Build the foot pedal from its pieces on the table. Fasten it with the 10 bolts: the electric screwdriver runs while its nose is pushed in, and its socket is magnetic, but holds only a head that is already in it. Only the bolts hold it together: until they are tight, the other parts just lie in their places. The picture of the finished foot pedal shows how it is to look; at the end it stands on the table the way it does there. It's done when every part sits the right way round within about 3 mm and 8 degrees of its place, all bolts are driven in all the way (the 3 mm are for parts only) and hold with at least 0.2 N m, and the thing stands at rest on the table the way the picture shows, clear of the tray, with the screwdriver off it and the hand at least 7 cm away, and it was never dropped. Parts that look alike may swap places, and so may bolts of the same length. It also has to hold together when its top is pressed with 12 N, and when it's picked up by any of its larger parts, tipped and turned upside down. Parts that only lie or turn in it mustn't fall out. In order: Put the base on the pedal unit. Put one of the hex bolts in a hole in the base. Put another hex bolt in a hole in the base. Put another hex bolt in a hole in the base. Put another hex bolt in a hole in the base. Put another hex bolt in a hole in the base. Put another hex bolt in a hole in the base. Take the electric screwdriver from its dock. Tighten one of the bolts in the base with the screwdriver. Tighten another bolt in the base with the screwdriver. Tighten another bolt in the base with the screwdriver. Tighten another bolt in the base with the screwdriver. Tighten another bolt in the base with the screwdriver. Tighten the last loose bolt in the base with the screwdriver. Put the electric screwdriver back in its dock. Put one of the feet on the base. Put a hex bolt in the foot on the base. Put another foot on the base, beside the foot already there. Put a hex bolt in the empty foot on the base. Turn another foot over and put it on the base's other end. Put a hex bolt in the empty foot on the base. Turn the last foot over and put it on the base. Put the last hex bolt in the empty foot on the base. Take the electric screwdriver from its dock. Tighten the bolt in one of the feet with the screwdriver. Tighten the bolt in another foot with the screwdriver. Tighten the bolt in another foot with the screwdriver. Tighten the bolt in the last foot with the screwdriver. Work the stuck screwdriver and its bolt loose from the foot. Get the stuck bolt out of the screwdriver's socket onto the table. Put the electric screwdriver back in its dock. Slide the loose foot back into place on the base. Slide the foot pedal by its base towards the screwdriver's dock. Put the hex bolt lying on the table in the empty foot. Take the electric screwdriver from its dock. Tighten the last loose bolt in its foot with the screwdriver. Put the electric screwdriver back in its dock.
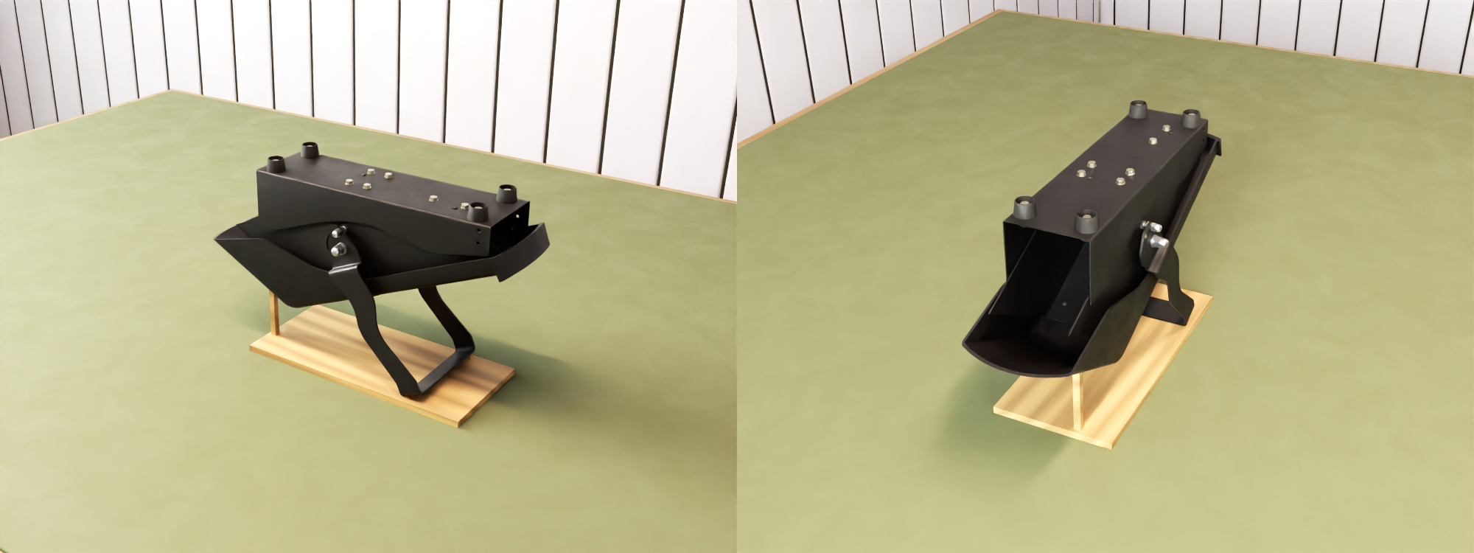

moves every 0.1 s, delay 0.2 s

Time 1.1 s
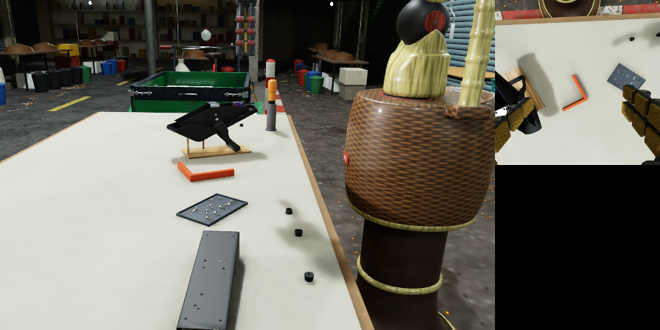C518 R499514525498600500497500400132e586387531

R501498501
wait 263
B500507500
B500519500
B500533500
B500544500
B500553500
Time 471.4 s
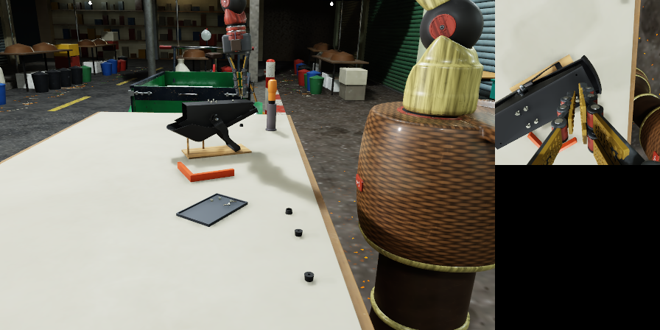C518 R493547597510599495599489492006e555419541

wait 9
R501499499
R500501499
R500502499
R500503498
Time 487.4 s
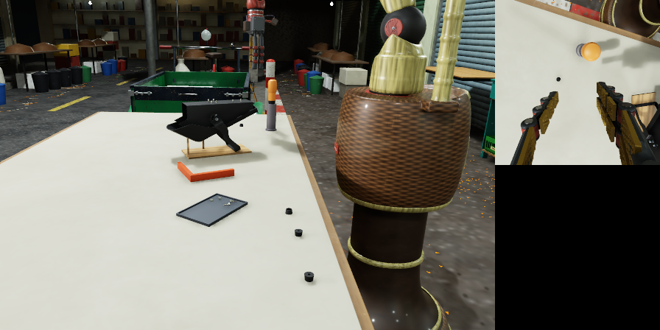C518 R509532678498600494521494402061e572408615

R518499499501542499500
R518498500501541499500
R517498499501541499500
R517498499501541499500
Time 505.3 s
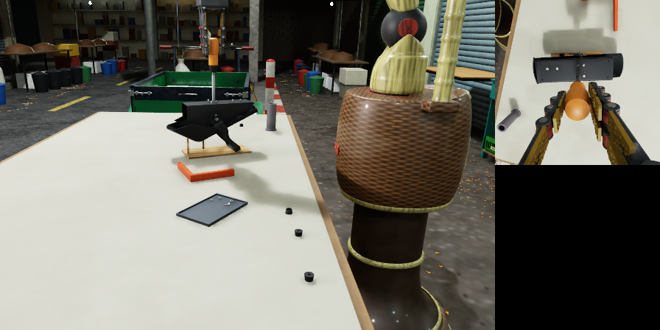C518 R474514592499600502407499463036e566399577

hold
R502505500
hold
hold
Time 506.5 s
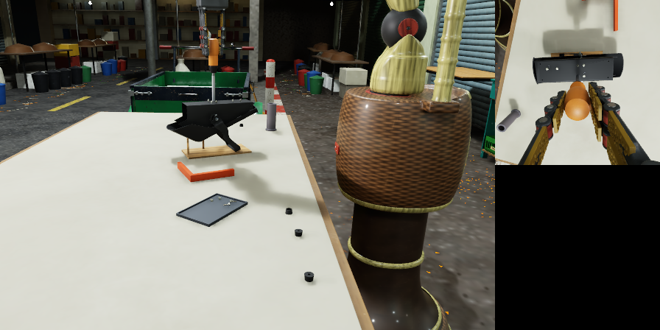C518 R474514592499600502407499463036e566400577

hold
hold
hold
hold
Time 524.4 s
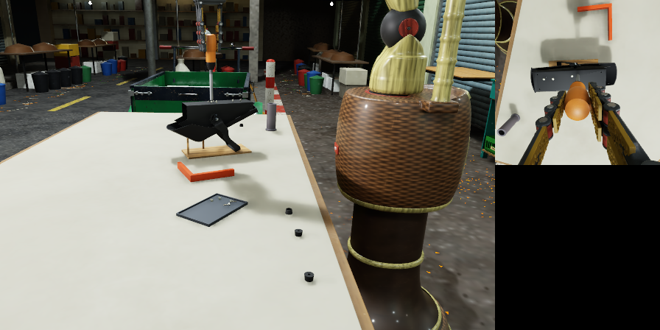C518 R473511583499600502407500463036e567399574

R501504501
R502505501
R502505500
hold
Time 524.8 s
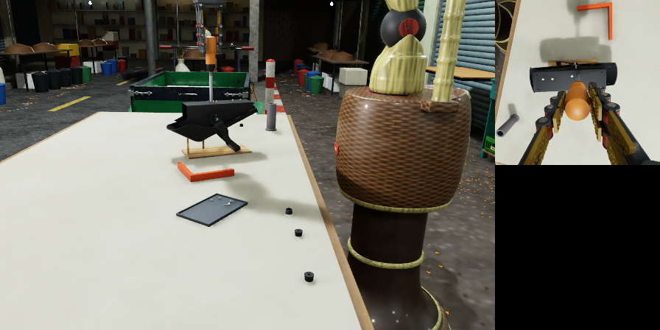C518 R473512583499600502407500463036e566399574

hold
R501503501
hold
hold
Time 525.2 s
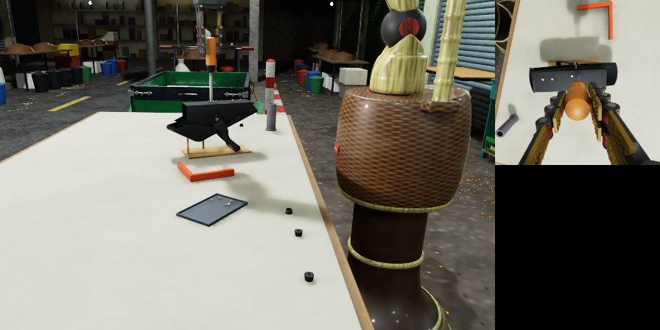C518 R473513583499600502407500463036e566399574

hold
hold
R502503501
hold
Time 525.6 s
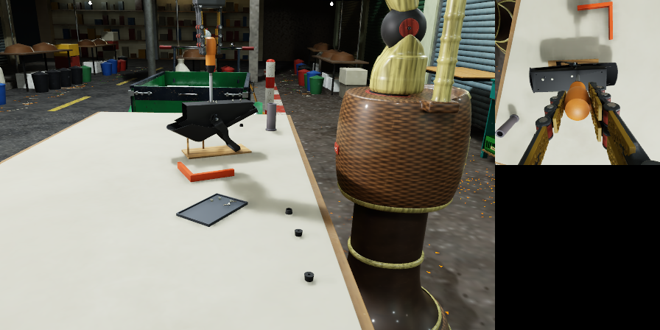C518 R473513583499600502407500463036e565400574

hold
R502503500
hold
R502503500
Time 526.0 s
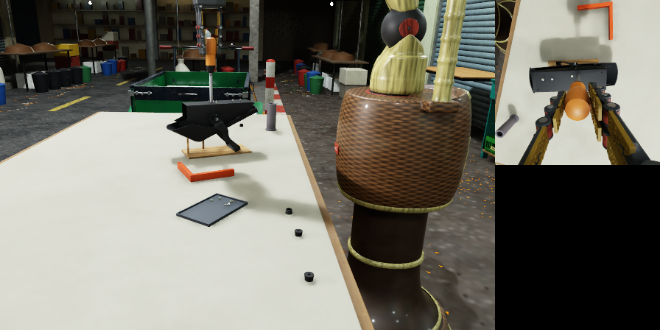C518 R473513583499600502407500463036e565400574

R502503501
hold
R502503501
hold
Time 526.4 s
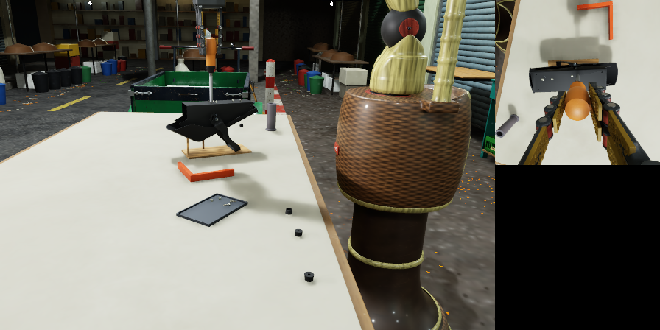C518 R473513583499600502407500463036e565400574

hold
hold
hold
hold
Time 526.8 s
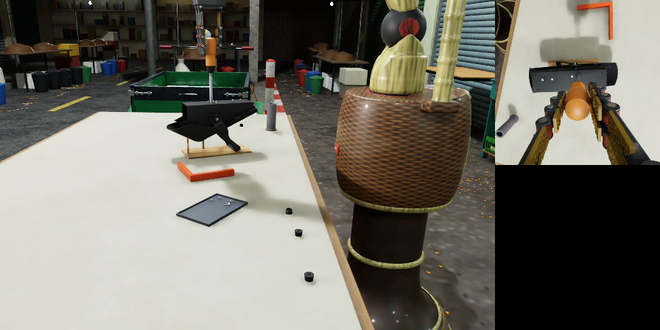C518 R473513583499600502407500463036e565400574

hold
R502503501
hold
hold
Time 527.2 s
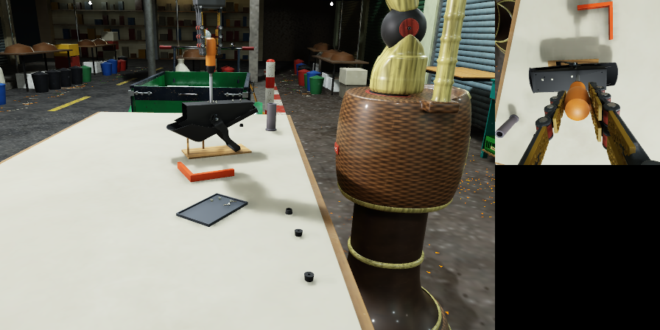C518 R473513583499600502407500463036e565400574

R502503500
hold
hold
R502503501
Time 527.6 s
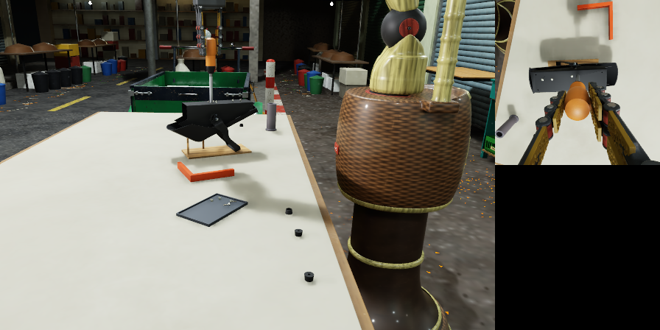C518 R473514583499600502407500463036e565400574

hold
hold
hold
R502504500
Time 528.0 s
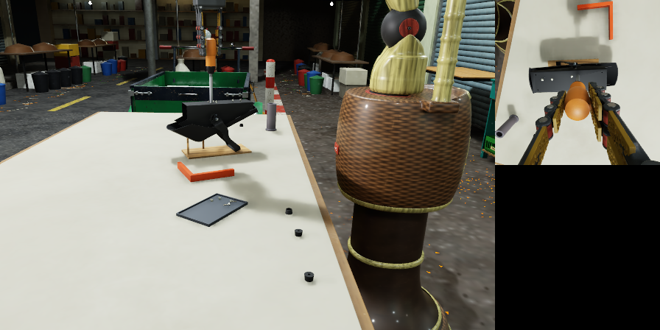C518 R473514583499600502407500463036e565400574

hold
R502503501
hold
R502503501
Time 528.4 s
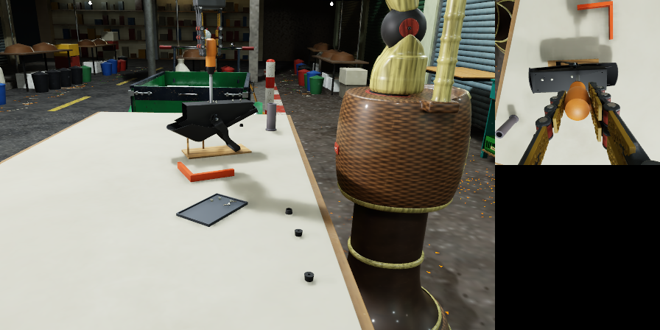C518 R473514583499600502407500463036e565400574

hold
hold
hold
hold
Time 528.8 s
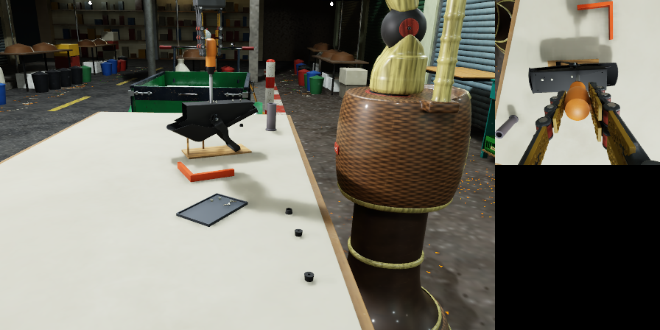C518 R473514583499600502407500463036e565400574

hold
hold
hold
Re496507500
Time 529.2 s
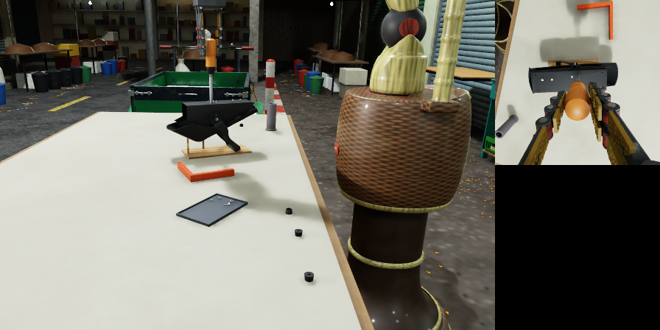C518 R473514583499600502407500463036e565400574

hold
hold
hold
hold
hold
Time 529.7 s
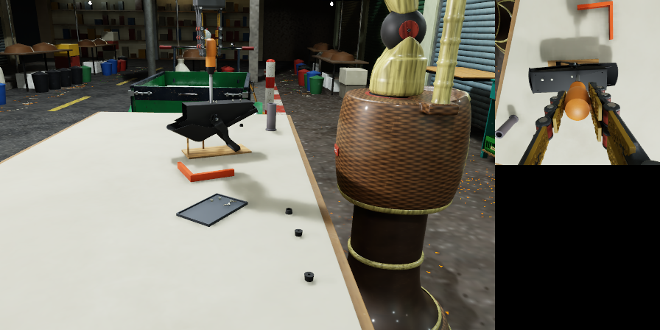C518 R473514583499600502407500463036e566401574

hold
hold
hold
hold
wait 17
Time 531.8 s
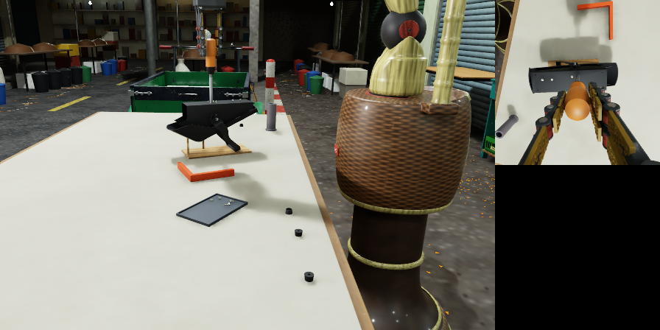C518 R473514583499600502407500463036e566401574

hold
hold
hold
hold
hold
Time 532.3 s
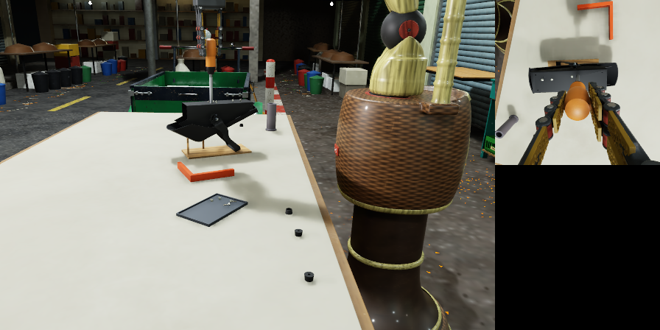C518 R473514583499600502407500463036e566401574

hold
hold
hold
hold
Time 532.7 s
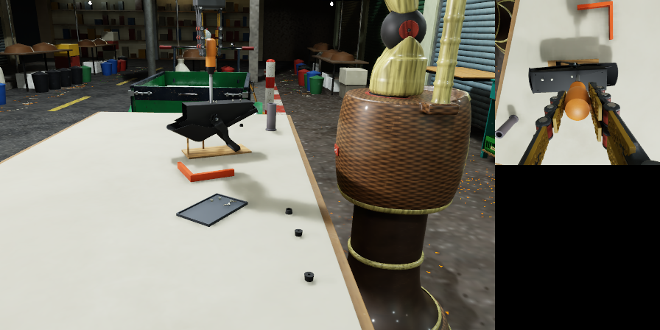C518 R473514583499600502407500463036e566401574

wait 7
R502499500
R502495500
R502492500
R502492501
R503489501
R505489502
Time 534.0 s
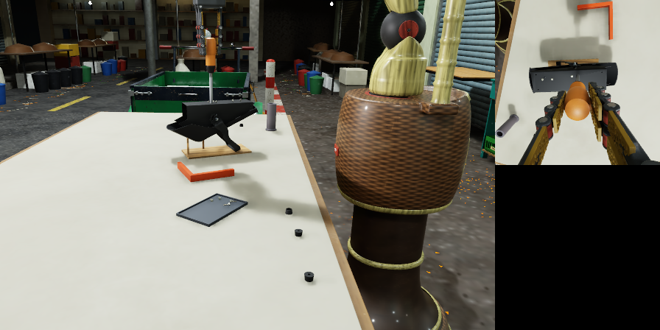C518 R473513583499600502407500463036e566400574

R508492503
R509494504
R509496504
R508497504
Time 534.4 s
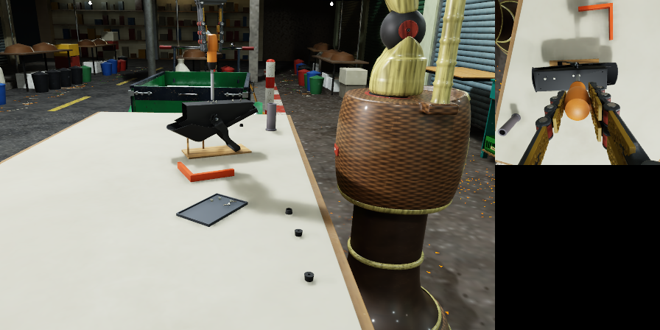C518 R474510583499600502407500463036e569399574

R506499503
hold
hold
hold
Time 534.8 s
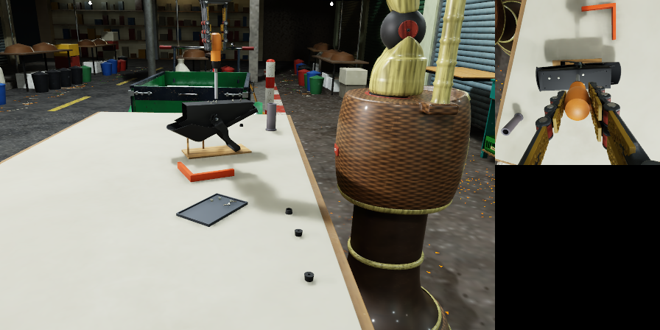C518 R477510585499600502407500463036e571398574

hold
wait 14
R501499500
R501502500
R501504501
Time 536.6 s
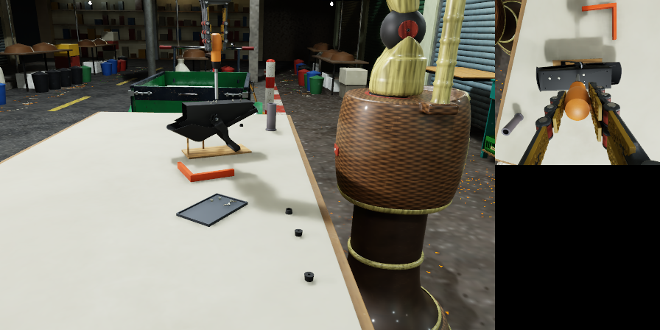C518 R477510585499600502407500463036e571398574

R501504501
R501504501
R501505501
R501506501
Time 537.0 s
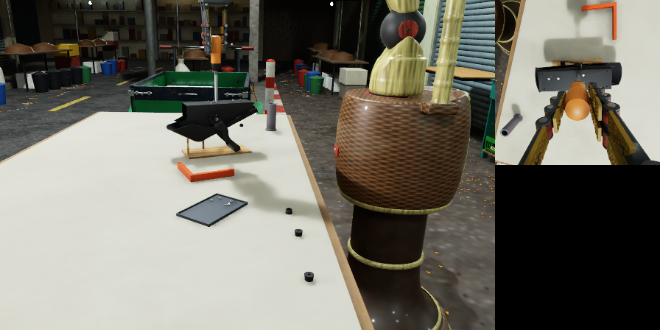C518 R477512585499600502407500463036e570399575

R501505501
hold
hold
hold
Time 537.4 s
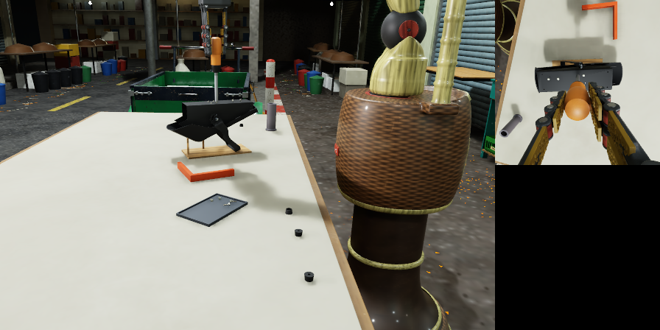C518 R477513585499600502407500463036e569399575

hold
hold
R502503500
hold
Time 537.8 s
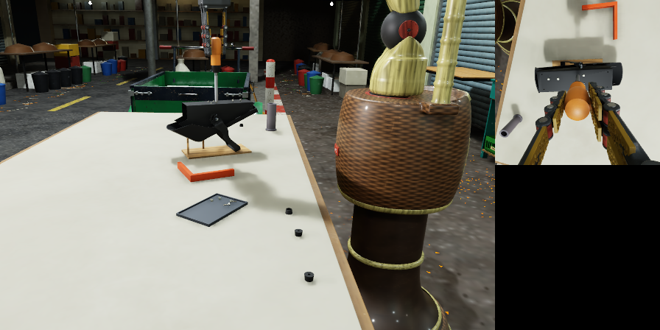C518 R477513585500600502407500463036e569399575

hold
hold
R502503501
hold
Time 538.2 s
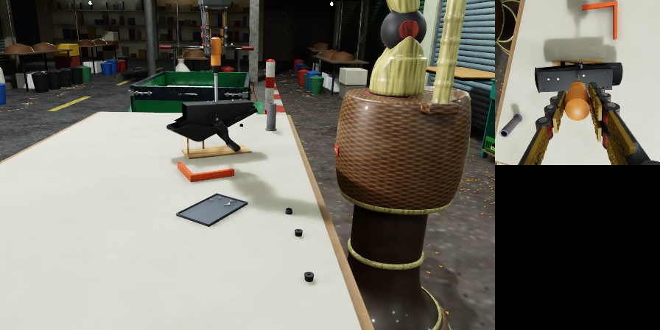C518 R477513585499600502407500463036e569399575

hold
hold
hold
hold
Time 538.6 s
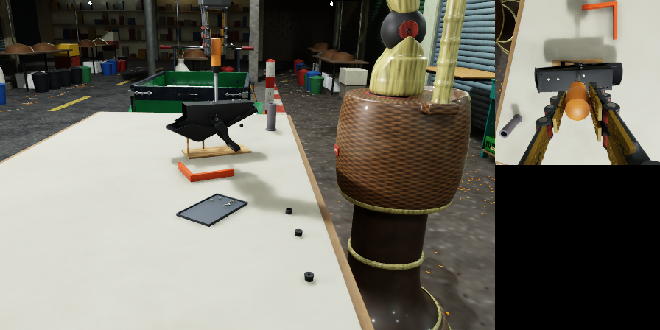C518 R477513585499600502407500463036e569399575

hold
hold
hold
hold
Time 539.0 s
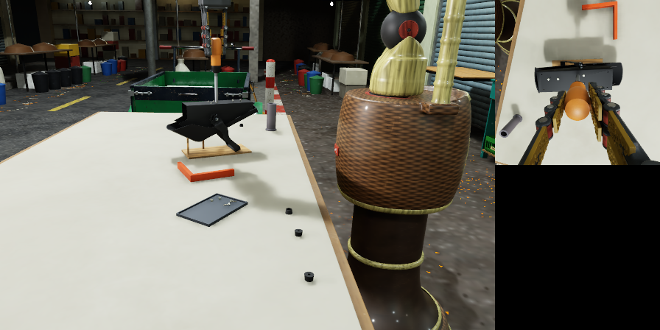C518 R477513585499600502407500463036e569399575

hold
R501503501
hold
hold
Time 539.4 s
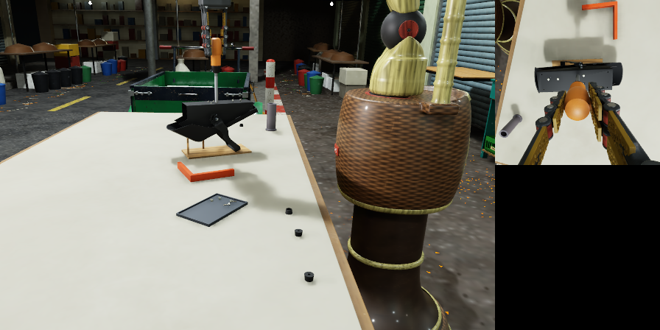C518 R477513585499600502407500463036e569399575

R502503500
hold
hold
hold
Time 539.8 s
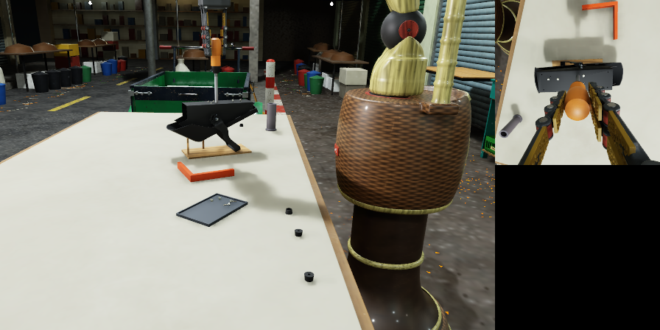C518 R477514585500600502407500463036e569399575

hold
R501503501
hold
hold
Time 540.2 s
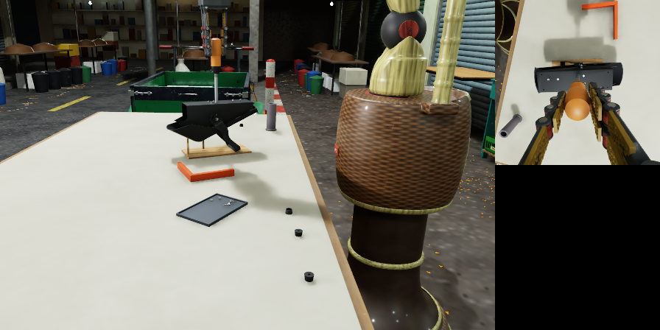C518 R477514585499600502407500463036e569399575

R502503501
hold
hold
hold
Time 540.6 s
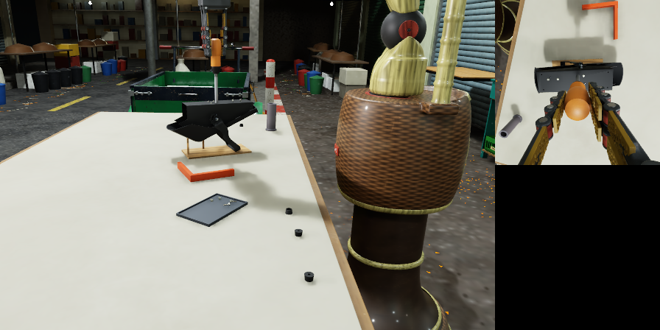C518 R477514585500600502407500463036e569399575

hold
hold
R502503500
hold
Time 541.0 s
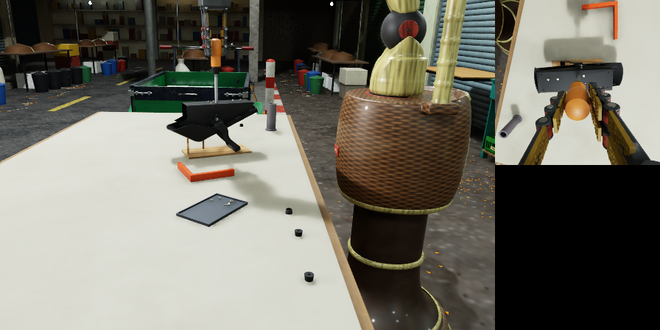C518 R477514585499600502407500463036e569399575

hold
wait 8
R501501501
R502496501
R502492501
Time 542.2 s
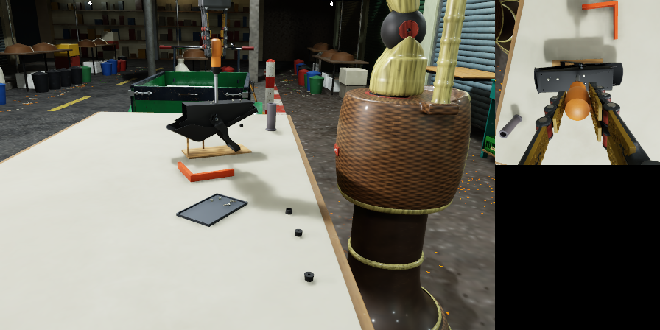C518 R477514585499600502407500463036e569399575

R502491500
R503489501
R506488502
R512491505
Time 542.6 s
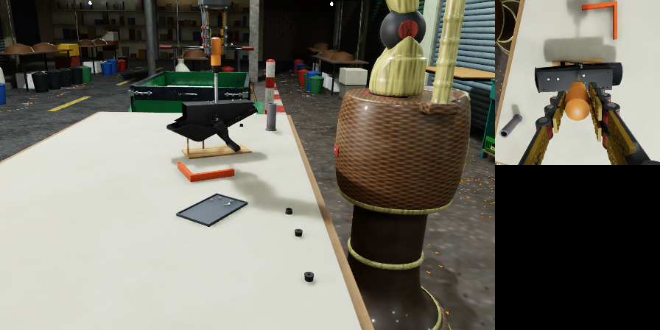C518 R477513585499600502407500463036e570399575

R518493509
R523495512
R525497514
R523498513501500500500
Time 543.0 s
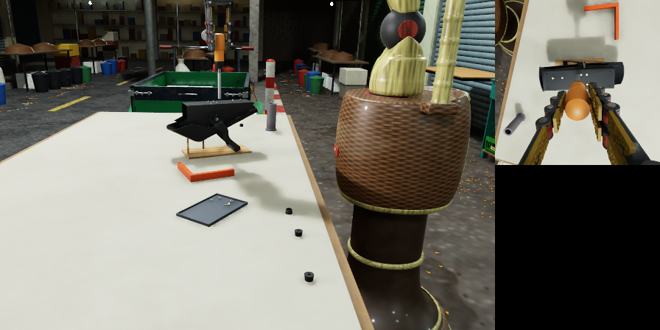C518 R481510586499600502407500463036e574397575

R518499510
R511499506
R506499503
hold
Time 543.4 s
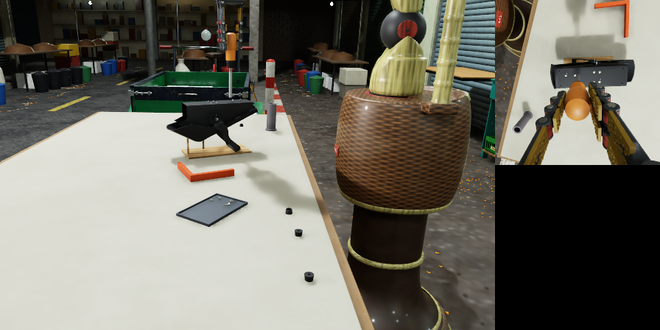C518 R489510591498600502407499463036e581395575

hold
hold
hold
hold
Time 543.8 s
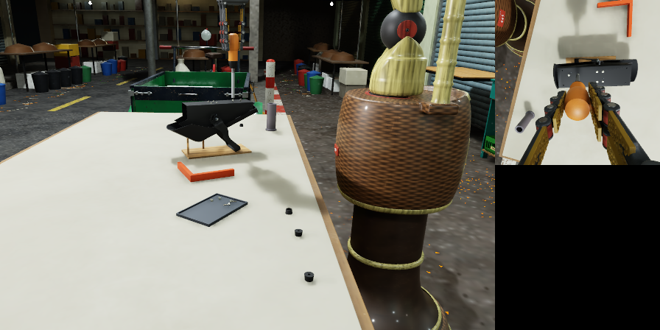C518 R490510592499600503407500463036e582394575

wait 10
R501499500
R501501500
R501504500
R501505500
R501504500
